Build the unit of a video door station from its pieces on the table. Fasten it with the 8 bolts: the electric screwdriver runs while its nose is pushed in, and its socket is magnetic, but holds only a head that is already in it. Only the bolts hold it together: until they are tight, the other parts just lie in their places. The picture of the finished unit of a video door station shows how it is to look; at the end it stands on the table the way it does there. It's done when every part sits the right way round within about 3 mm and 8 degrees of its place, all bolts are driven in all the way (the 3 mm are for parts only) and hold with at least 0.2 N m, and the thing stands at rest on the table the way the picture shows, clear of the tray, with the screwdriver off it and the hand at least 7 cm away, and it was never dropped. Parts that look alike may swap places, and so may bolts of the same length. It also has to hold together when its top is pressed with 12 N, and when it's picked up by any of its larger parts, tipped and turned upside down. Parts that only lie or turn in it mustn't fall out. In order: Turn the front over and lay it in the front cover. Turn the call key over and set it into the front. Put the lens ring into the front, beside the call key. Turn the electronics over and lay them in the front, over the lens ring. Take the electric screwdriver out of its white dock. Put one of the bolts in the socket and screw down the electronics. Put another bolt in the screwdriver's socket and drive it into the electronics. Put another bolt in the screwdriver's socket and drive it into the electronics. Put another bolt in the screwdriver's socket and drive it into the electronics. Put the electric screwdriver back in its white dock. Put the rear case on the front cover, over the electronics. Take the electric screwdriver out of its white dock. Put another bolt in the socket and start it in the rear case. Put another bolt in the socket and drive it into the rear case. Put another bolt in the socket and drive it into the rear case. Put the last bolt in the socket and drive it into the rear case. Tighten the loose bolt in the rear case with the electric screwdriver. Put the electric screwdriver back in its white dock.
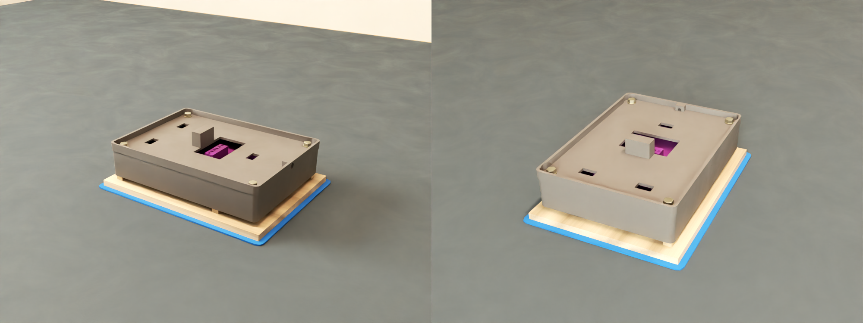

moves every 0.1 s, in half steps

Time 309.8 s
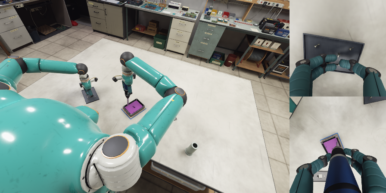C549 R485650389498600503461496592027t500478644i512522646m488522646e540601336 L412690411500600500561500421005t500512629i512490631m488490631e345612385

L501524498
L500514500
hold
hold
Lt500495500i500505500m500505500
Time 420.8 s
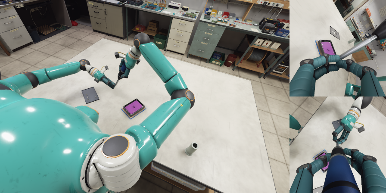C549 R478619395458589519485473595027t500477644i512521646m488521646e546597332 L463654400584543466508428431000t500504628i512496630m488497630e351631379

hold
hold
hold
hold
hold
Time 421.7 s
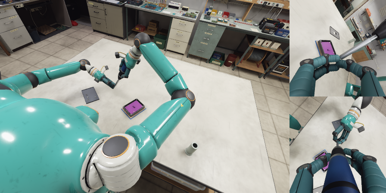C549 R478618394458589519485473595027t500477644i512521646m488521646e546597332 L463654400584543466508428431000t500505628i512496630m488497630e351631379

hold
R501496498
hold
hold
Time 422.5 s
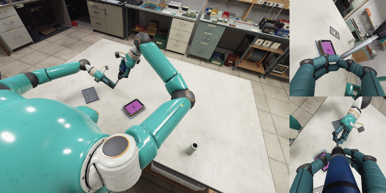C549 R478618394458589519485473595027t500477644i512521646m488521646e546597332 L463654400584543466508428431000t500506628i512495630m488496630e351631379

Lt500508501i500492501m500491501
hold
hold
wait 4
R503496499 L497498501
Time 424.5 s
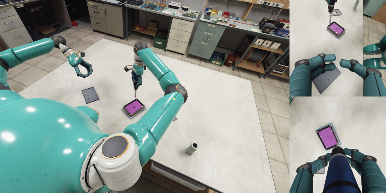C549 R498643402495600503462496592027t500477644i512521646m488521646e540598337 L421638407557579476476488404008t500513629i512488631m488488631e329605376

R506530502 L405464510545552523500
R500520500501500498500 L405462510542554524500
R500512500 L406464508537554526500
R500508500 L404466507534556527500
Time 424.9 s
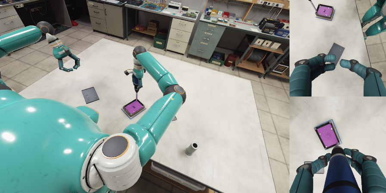C549 R499649402498600502461497592027t500477644i512521646m488521646e539599338 L399630409533593485440509421008t500513629i512488631m488488631e323593371

L406468508531558530500
L408470507526558531500
L420472505519552527500
L433476505514544523500
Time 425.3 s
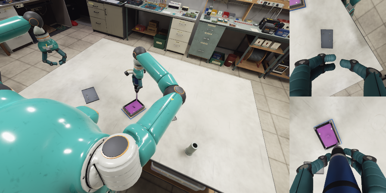C549 R499649402498600502461497592027t500477644i512521646m488521646e539600337 L379624411509600496411506454008t500513629i512488631m488488631e319583366

L453484504510532517500
L473490502506518511500
L491496501502508505500
L497498501
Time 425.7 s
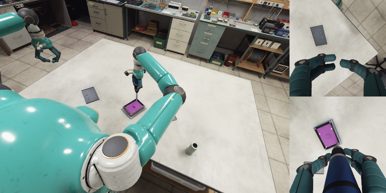C549 R499649402498600502461497592027t500477644i512521646m488521646e539600337 L372621412500600500405500469008t500513629i512488631m488488631e317580363

hold
hold
hold
hold
hold
hold
hold
hold
hold
Ri500475489
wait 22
R498498499
R496500500
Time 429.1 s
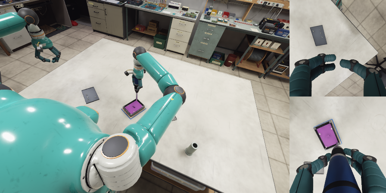C549 R499649402498600502461497592027t500477644i512521646m488521646e539600337 L372621412500600500405500469008t500513629i512488631m488488631e317580363

hold
hold
R500498500
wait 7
R500500500
R500504500
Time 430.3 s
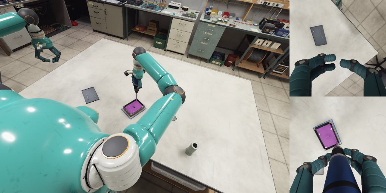C549 R499650402498600502461497592027t500477644i512521646m488521646e539600338 L372621412500600500405500469008t500513629i512488631m488488631e317580363

R501504498
hold
R500498500
hold
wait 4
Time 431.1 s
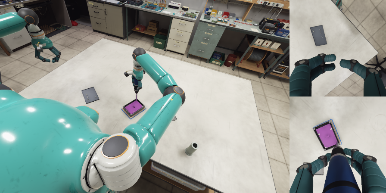C549 R499651402498600502461497592027t500477644i512521646m488521646e539600338 L372621412500600500405500469008t500513629i512488631m488488631e317580363

R500502500
R500508500
R498514499
R500516500
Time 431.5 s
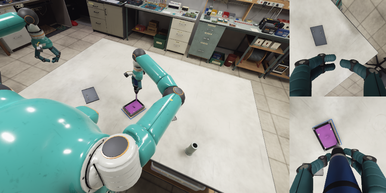C549 R498652402498600502461497592027t500477644i512521646m488521646e539601337 L372621412500600500405500469008t500513629i512488631m488488631e317580363

R500514500
hold
hold
hold
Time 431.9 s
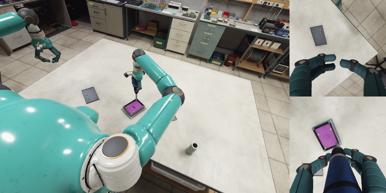C549 R498652402498600502461497592027t500477644i512521646m488521646e539601338 L372621412500600500405500469008t500513629i512488631m488488631e318580363

Re499516497
hold
hold
hold
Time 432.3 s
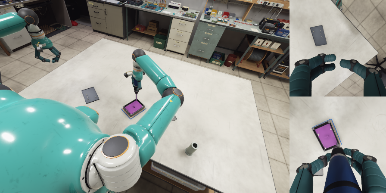C549 R498653402498600502461497592027t500477644i512521646m488521646e538603338 L372621412500600500405500469008t500513629i512488631m488488631e318580363

hold
hold
hold
hold
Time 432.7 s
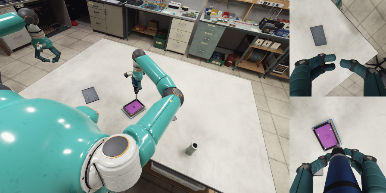C549 R498653402498600502461497592027t500477644i512521646m488521646e538603338 L372621412500600500405500469008t500513629i512488631m488488631e317580363

hold
hold
hold
hold
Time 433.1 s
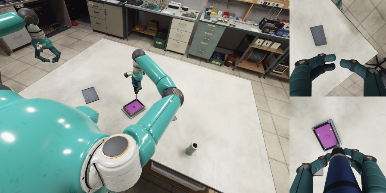C549 R498653402498600502461497592027t500477644i512521646m488521646e538603338 L372621412500600500405500469008t500513629i512488631m488488631e317580363

hold
hold
hold
hold
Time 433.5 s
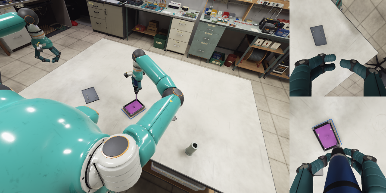C549 R498653402498600502461497592027t500477644i512521646m488521646e538603338 L372621412500600500405500469008t500513629i512488631m488488631e317580363

R503508499
hold
hold
R501508498
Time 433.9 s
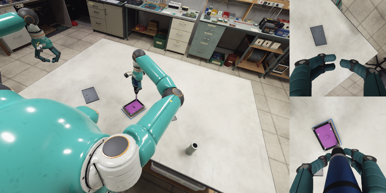C549 R499653402498600502461497592027t500477644i512521646m488521646e538603337 L372621412500600500405500469008t500513629i512488631m488488631e317580363

hold
hold
R502508501
hold
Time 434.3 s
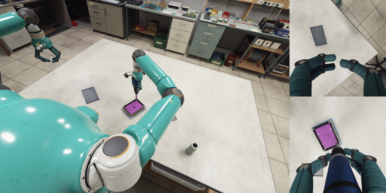C549 R499653402498600502460497592027t500477644i512521646m488521646e538603337 L372621412500600500405500469008t500513629i512488631m488488631e317580363

R500508500
hold
hold
R501508498
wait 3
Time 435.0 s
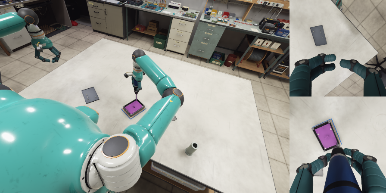C549 R498653402498600502461497592027t500477644i512521646m488521646e538603337 L372621412500600500405500469008t500513629i512488631m488488631e317580363

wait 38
R503504499
R503492499
R508478492
R517466481
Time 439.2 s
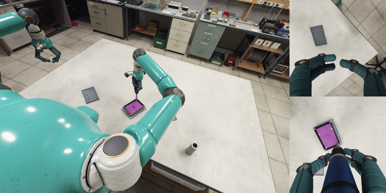C549 R500650401498600502461497592027t500477644i512521646m488521646e539603337 L372621412500600500405500469008t500513629i512488631m488488631e317580363

R531454467m500476491
R546462452
R558472440
R565480432
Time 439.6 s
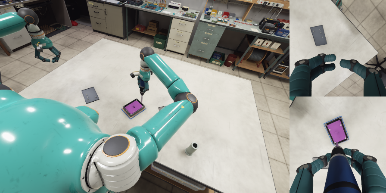C549 R510643390498600503461497592027t500477644i512521646m488522646e549600329 L372621412500600500405500469008t500513629i512488631m488488631e317580363

R569484427
R569484427e558486423
R569484427m500476490 Le501494498
R569484429e548482416
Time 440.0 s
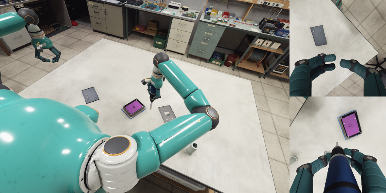C549 R526639374498600503461496592027t500477644i512521646m488521646e562597311 L372620412500600501405500469008t500513629i512488631m488488631e317579363

R569484429
R568496425
R570470432
R569480427
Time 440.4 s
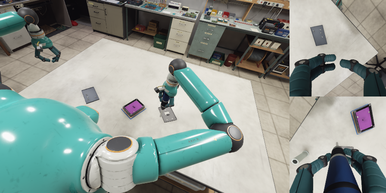C549 R541637358498600502461497592027t500477644i512521646m488522646e571593292 L372621412500600500405500469008t500513629i512488631m488488631e317578363

R569482427
R569480429 L500502500
R569482429
R569482427
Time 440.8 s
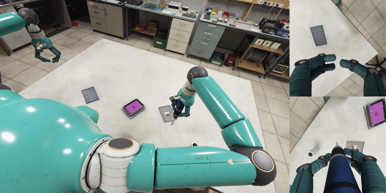C549 R556633342498600502461497592027t500477644i512521646m488522646e573584271 L372621412500600500405500469008t500513629i512488631m488488631e317579363

R570482425
R568482426
R569484427
R569484429
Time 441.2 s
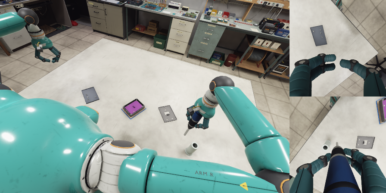C549 R571630326498600502461497592027t500477644i512521646m488522646e568568252 L372621412500600500405500469008t500513629i512488631m488488631e317579363

R564488436
R553498446
R538514462
R523532477
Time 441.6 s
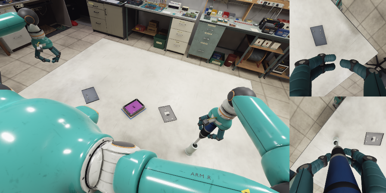C549 R582632316497600502461497592027t500477644i512521646m488522646e561557245 L372621412500600500405500469008t500513629i512488631m488488631e317579363

R510544487
R502554494
R500556500
R500554500
